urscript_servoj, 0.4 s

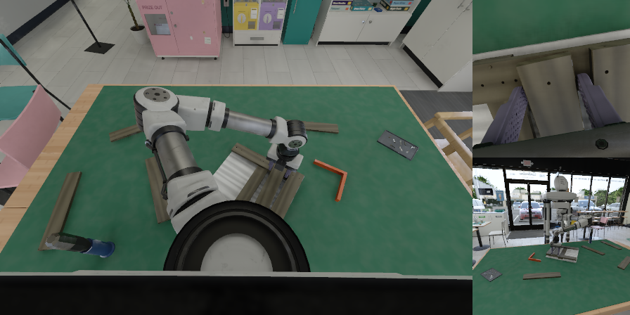R joints -36 92 109 127 101 74 -64, 578 -163 46, 1 -1 -100, -48 -88 0, 56. Torso joints 657. Base. Camera 239 0 674, 53 0 -85, 1 -100 0
servoj([-0.6240, 1.5972, 1.9018, 2.2084, 1.7665, 1.2852, -1.1095])
rq_move(125)
set_torso([0.657])
set_base([0.000, 0.000, 0.0000])

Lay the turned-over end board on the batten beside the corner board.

servoj([-0.6725, 1.5789, 1.8829, 2.2009, 1.7287, 1.2479, -1.0394])
